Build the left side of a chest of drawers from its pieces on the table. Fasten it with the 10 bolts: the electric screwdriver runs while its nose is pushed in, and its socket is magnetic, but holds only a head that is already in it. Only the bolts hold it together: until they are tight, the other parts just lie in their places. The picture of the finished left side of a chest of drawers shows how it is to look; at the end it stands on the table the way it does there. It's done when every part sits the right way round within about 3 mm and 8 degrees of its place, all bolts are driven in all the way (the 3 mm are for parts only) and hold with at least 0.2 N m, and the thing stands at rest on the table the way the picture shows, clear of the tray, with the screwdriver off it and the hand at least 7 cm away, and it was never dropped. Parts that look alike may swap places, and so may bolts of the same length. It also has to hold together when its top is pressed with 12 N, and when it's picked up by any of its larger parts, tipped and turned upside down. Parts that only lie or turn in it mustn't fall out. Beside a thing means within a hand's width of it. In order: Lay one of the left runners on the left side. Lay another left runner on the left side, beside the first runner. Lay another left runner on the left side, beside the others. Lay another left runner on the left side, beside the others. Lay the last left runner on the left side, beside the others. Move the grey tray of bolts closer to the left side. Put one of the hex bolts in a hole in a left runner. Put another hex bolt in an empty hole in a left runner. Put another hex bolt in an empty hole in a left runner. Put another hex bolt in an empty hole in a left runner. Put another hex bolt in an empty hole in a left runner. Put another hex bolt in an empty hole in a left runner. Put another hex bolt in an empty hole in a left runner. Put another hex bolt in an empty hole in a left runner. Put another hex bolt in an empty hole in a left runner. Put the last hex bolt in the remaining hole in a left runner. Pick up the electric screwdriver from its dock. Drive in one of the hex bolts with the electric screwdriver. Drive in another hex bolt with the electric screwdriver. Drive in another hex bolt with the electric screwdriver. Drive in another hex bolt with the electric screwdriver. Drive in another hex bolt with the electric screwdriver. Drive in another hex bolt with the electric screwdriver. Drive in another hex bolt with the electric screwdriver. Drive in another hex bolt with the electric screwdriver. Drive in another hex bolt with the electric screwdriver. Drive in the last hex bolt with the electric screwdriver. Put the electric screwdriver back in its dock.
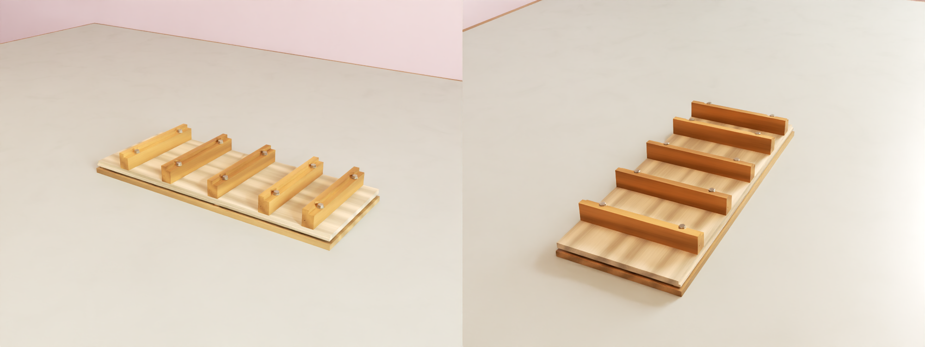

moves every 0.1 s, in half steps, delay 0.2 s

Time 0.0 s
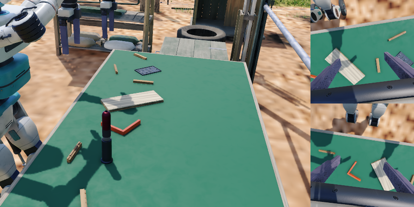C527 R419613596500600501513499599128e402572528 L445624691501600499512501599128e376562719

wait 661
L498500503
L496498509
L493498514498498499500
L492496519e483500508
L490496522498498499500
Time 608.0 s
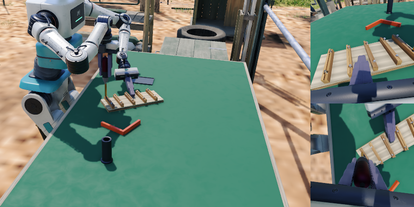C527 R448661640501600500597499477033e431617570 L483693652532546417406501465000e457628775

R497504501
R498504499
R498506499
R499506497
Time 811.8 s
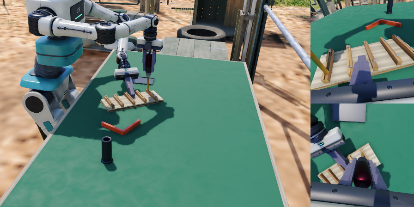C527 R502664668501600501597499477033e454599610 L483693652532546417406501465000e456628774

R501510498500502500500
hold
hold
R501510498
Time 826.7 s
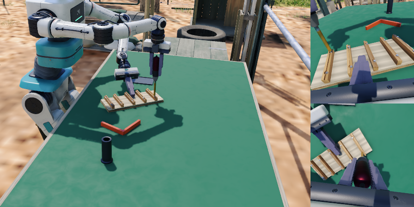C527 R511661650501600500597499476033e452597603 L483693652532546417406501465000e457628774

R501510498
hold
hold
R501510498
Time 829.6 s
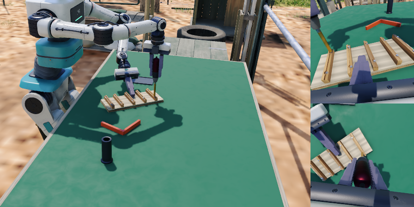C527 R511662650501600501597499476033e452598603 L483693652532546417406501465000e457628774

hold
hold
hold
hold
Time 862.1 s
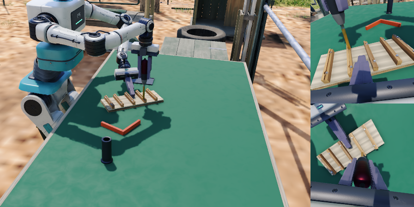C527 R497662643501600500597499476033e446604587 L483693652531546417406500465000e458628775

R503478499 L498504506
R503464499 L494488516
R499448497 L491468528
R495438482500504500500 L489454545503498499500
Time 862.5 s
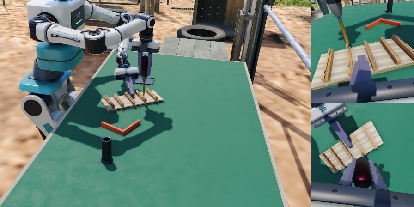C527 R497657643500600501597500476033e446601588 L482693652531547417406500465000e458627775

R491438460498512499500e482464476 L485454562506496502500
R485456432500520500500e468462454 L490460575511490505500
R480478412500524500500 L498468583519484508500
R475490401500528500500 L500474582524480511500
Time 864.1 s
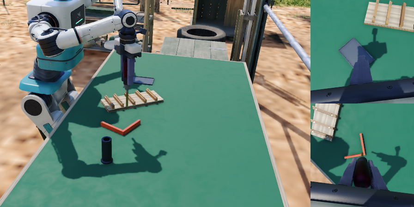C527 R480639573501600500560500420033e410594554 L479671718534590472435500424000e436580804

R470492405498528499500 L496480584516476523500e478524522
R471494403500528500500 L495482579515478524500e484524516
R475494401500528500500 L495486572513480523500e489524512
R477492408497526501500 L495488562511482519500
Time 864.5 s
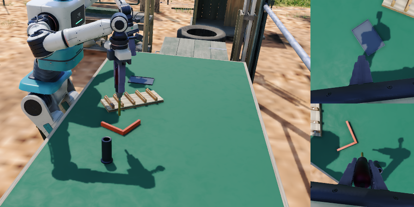C527 R473638551501600500541500409033e402595551 L478667736521597488449500414000e429585810

R479492416497524501500 L495488554509484518500
R484494431498520499500 L497488544507488514500
R487498443498518499500 L499492533505492511500
R490508457497512501500 L500496524504494508500
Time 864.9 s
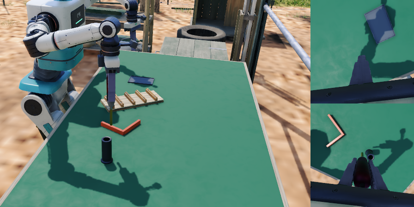C527 R468637530501600500521500402033e400594550 L476664750506600497461500408000e427589812

R493520474499506502500 L501498517504496505500
R499522487 L499498509
R501514496498502499500
R502506501 L499500502
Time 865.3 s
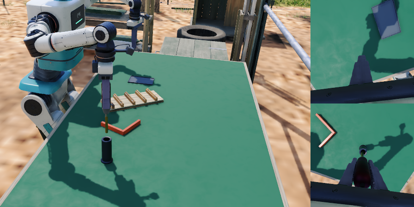C527 R465639521500600500512500401033e400594550 L476662756499600501466500406000e426589812

hold
hold
hold
hold
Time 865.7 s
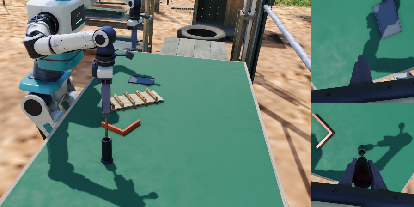C527 R466642520501600499511499401033e399595550 L476662756499600501466501406000e426589812

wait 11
R497502501
R497510501
R498522499
R500538500502500501500
R501552503
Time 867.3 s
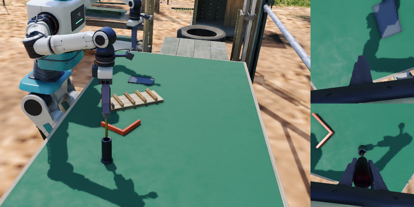C527 R465643520501600499511499401033e399596550 L476662756499600501466501406000e426589812

R499558502
R500558500 L500500500
R501552498
R499544497
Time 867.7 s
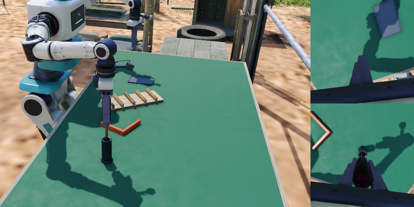C527 R465654520500600500511500401033e397599549 L476662756499600501466501406000e426589812

R498532499
R497524501
R499518502
R499514502
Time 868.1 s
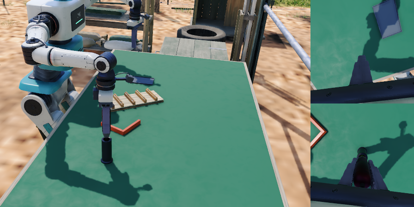C527 R465665520500600500511500401033e396602549 L476662756499600501466501406000e426589812

R500510500
R500508500
hold
hold
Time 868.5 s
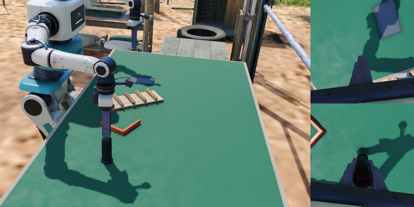C527 R465668520500600500511500401033e396603549 L476662756499600501466501406000e426589812

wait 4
R497498501500500500523
R497500501
hold
hold
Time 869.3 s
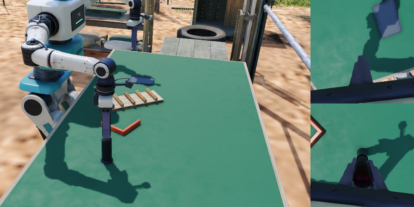C527 R465669520501600500511500401033e396603549 L476662756499600501466501406000e426589812

hold
R502494501
R502486501
R500470500
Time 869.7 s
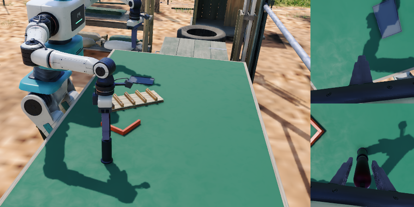C527 R465669520501600500511500401056e395603549 L476662756499600501466501406000e426589812

R499452502
R499434502
R500422500
R500422500
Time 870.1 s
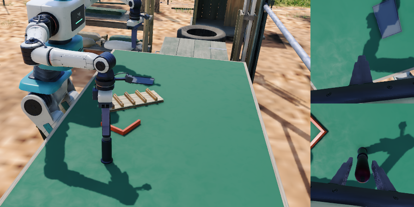C527 R465662520501600500511500401056e396601549 L476662756499600501466501406000e426589812

R498432499
R500444500
R500456500
R500468500
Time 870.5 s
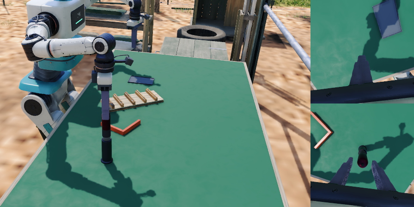C527 R465646520501600500511500401056e398597549 L476662756499600501466501406000e426589812

R500480500
R500490500
hold
hold
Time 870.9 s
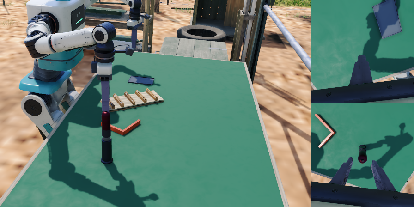C527 R465638520501600500511500401056e400595550 L476662756499600501466501406000e426589812

hold
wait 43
L500500500500498500540
L500500500500498500540
L500500500500500500540
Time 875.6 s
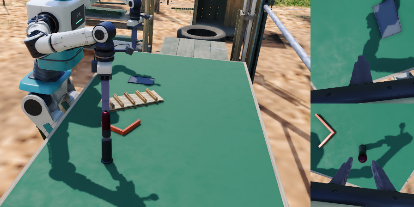C527 R465638520500600500511500401056e400595550 L476662756499600501466501406000e426589812

L500500500500500500540
L500500500500500500540
L500500500500500500540
L500500500500500500536
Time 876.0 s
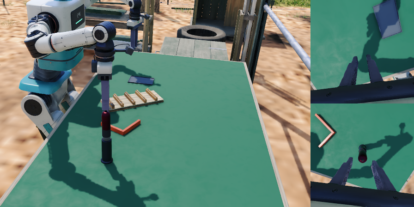C527 R465638520500600500511500401056e400595550 L476662756499600501467501406037e426589812

hold
hold
hold
hold
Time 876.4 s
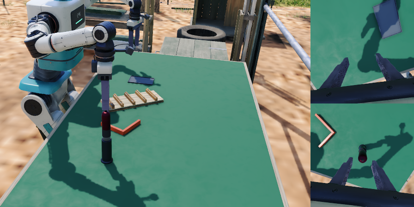C527 R465638520500600500511500401056e400595550 L476662756499600501467501406080e426589812

hold
hold
hold
hold
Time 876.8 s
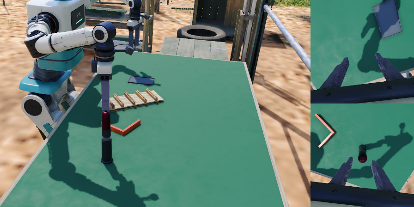C527 R465638520500600500511500401056e400595550 L476662756499600501467501406080e426589812

hold
hold
hold
hold
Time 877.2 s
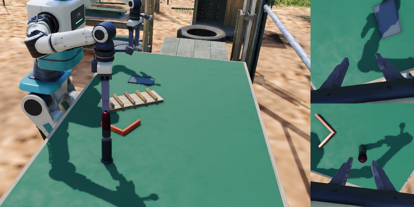C527 R465638520500600500511500401056e400595550 L476662756499600501467501406080e426589812

done
